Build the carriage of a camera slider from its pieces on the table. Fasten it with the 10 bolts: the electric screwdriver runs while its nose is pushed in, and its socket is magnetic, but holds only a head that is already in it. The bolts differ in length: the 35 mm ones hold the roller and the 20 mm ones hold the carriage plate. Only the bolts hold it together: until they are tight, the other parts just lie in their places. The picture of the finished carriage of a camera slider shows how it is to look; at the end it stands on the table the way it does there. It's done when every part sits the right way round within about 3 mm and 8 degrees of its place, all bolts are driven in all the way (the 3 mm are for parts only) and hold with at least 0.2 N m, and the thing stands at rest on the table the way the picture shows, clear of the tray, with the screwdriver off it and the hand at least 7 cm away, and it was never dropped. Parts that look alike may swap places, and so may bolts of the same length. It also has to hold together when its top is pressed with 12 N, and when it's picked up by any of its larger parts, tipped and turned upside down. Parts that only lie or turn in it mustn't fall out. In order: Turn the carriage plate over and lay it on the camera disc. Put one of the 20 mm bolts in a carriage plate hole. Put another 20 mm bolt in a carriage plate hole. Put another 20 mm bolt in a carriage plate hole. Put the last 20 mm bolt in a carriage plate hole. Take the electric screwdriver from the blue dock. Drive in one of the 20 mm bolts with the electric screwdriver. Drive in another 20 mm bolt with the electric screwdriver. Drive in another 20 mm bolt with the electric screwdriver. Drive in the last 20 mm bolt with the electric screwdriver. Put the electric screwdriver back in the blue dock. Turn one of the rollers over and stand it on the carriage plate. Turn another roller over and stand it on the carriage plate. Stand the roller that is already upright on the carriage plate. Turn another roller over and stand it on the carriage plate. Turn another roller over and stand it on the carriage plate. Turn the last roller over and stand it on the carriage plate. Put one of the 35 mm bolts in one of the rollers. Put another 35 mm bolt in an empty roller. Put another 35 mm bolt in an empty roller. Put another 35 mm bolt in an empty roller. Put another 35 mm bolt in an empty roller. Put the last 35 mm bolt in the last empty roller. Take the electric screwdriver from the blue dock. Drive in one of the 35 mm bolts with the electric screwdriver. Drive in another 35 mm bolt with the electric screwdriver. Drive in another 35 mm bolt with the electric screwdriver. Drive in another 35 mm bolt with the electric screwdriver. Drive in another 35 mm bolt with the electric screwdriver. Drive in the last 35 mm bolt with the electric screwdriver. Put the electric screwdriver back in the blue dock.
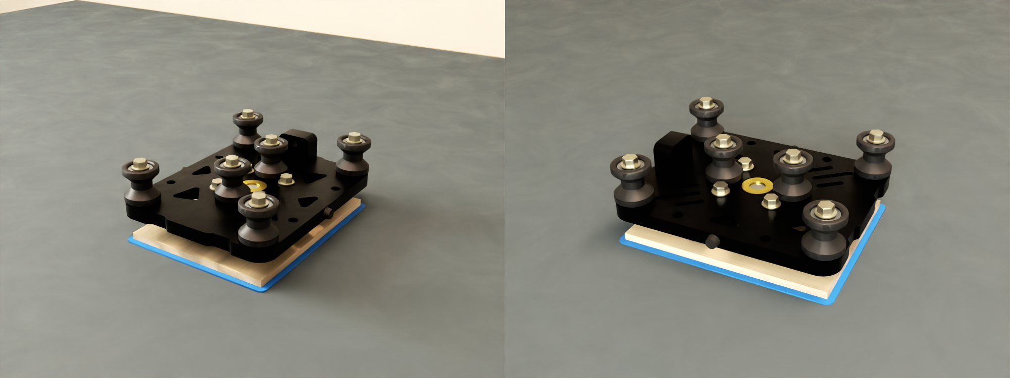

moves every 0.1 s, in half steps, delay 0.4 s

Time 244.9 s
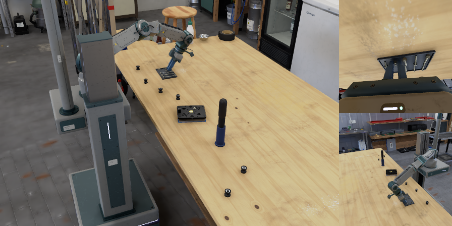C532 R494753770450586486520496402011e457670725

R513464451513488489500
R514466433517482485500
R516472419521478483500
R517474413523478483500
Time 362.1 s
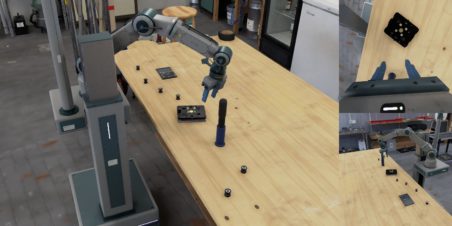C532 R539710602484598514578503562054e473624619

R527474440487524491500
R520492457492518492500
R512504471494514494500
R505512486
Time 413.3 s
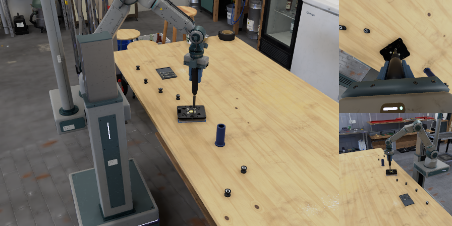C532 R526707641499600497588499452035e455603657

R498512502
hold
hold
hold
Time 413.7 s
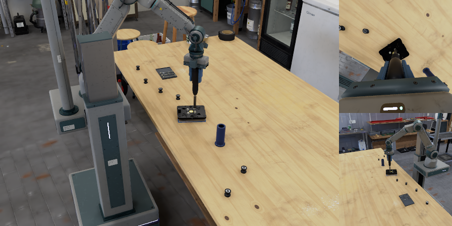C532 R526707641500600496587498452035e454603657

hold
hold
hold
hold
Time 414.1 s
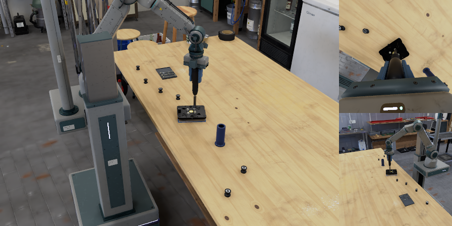C532 R526707641501600496587498452035e454603657

hold
R498512504
hold
hold
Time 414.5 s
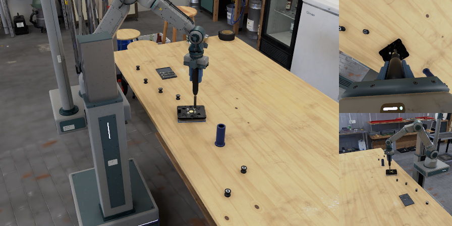C532 R526707641502600497587497452035e454603657

hold
hold
hold
hold
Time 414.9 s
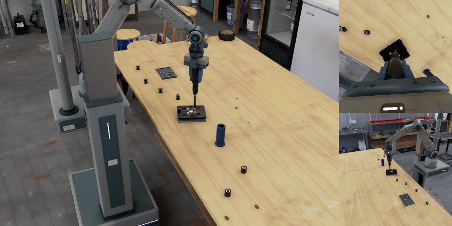C532 R526707641501600497588497452035e455603657

hold
hold
hold
hold
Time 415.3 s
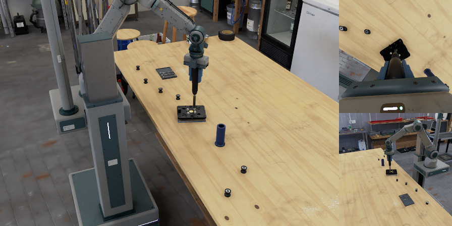C532 R526707642500600498588499452035e455603657

hold
hold
hold
hold
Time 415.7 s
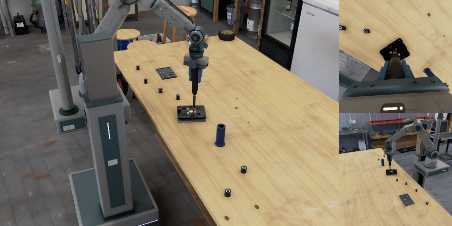C532 R526707641500600496588498452035e455603657

hold
hold
hold
hold
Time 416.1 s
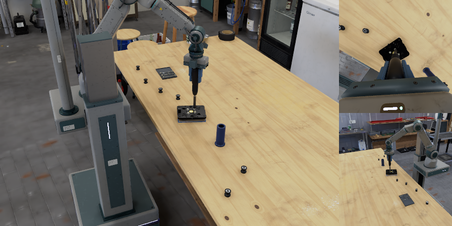C532 R526707641501600496587497452035e455603657

hold
R502512504
R506512504
hold
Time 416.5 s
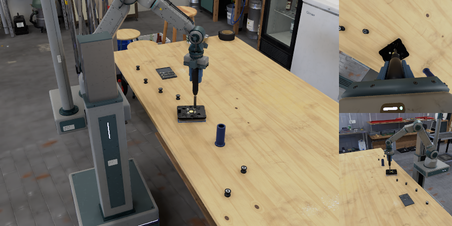C532 R526707641501600496587497452035e454603657

hold
hold
hold
hold
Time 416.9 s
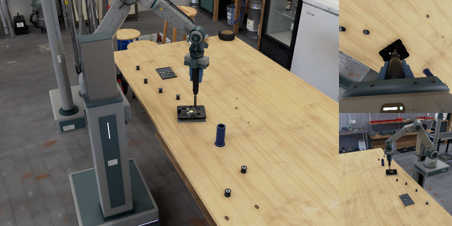C532 R527707641501600496587497452035e455603657

hold
R496512502
hold
hold
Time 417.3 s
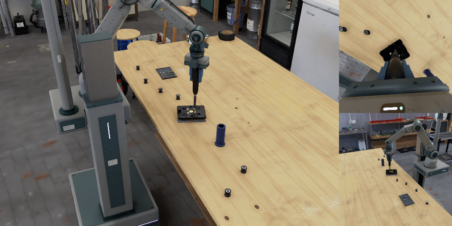C532 R527707642501600497588498452035e455604657

hold
hold
hold
R498512504
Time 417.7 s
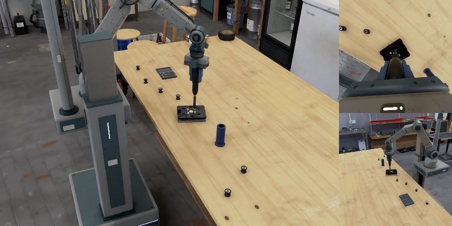C532 R527707642500600497588499452035e455604657

R498512496
hold
hold
hold
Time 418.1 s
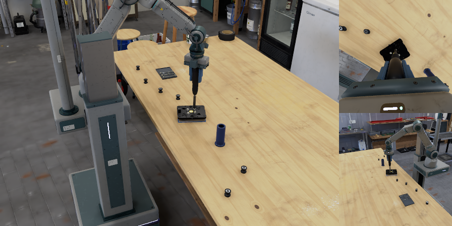C532 R526707642499600496588499452035e455604657

hold
hold
hold
hold
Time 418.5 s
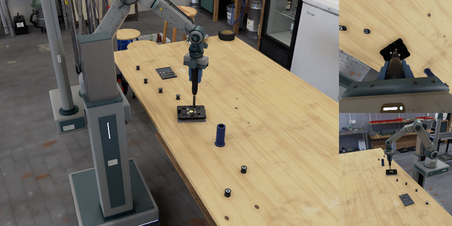C532 R526707642500600497588499452035e455603657

hold
hold
hold
hold
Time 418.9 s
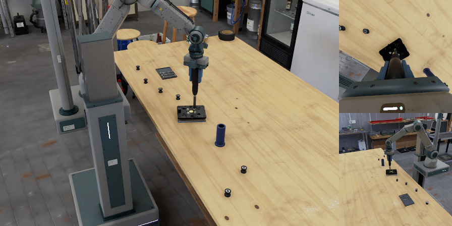C532 R526707641501600496587498452035e455603657

hold
hold
hold
R498510492
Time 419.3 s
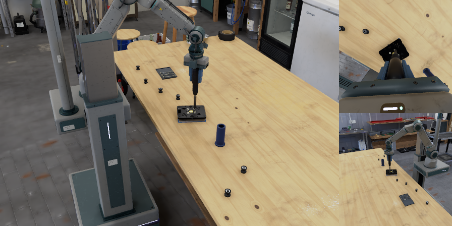C532 R526707641501600496587497452035e455603657

R492512494
hold
hold
hold
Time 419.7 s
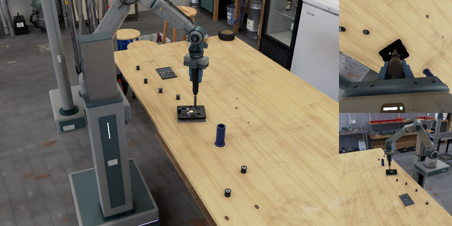C532 R527707641502600497588497452035e454603657

hold
hold
hold
hold
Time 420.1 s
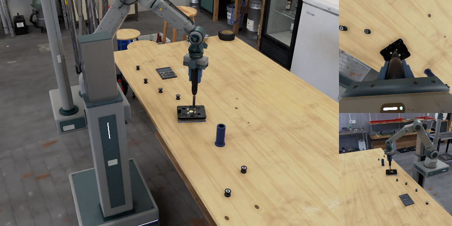C532 R526707641501600498588499452035e455603656

hold
hold
R498512498
hold
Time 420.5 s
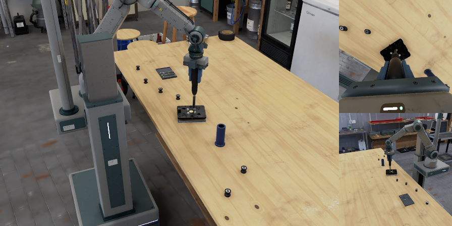C532 R526707641501600498588499452035e455603656

R498510498
R500510500
R502510502
R502510502
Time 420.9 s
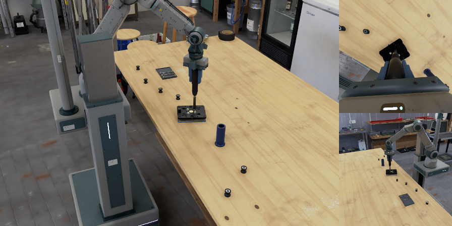C532 R526708641501600498588498452034e455603656

R500512500
hold
hold
hold
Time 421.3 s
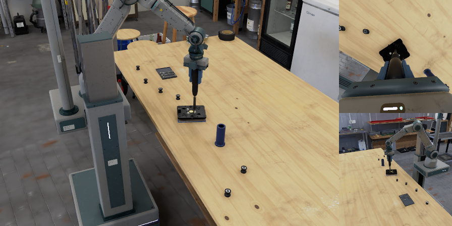C532 R526708641500600497588498452034e455603657

hold
hold
hold
hold
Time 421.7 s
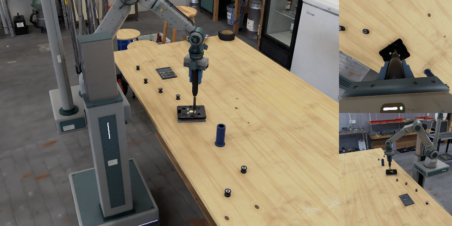C532 R526709641500600497588498452034e455604657

hold
hold
hold
hold
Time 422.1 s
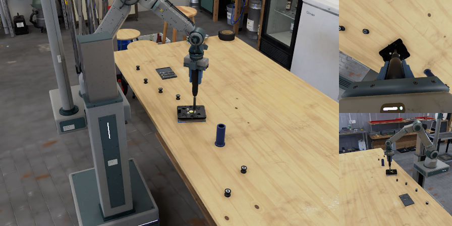C532 R526709641500600497588498452034e456604657

R500508500
R500510500
R500512500
hold
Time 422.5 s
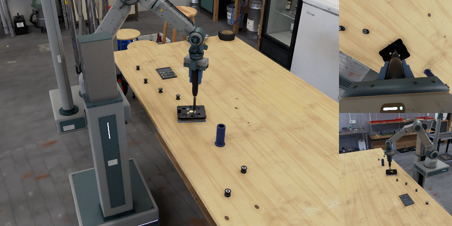C532 R526709641500600497588498452034e456604657

hold
hold
R500512500
hold
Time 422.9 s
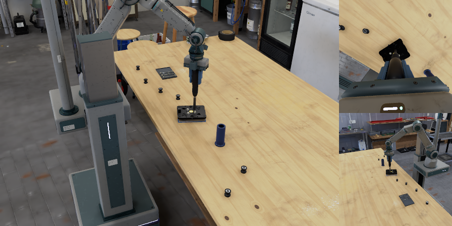C532 R526709641500600497588498453034e456604657

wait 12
R500508500
R500502500
R500492500
R500482500
R500476496
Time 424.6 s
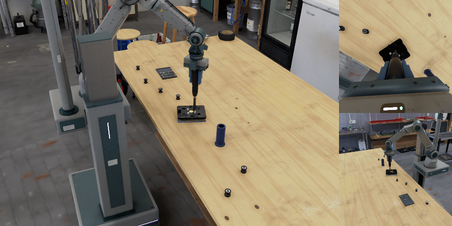C532 R526709641500600497588498452034e456604657

R499468490
R499476474
R500490458
R500498460
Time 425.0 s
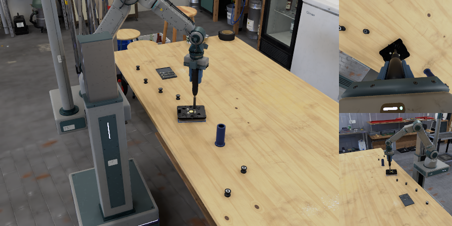C532 R526707641500600497588498452034e455603657

R499502474
R499502488
hold
hold
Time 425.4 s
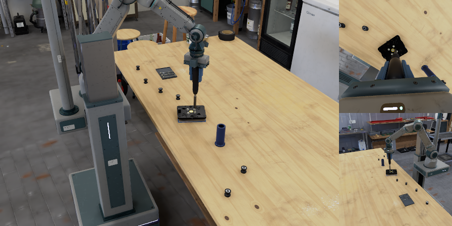C532 R526703636501600497587498452034e454602655

hold
hold
hold
hold
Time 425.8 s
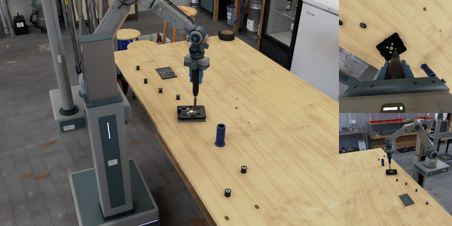C532 R526704632500600497587498452034e454603653

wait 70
R500500500
R500504500
R500508500
R500510500
R500510500
R500512500
R500516500
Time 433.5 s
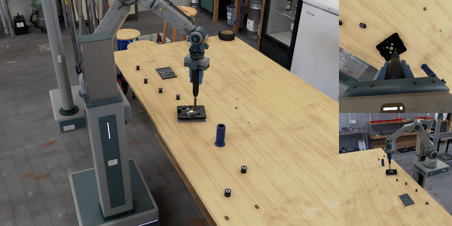C532 R526705633501600497587498452034e455603653

R500522500
R500520500
hold
R500516500
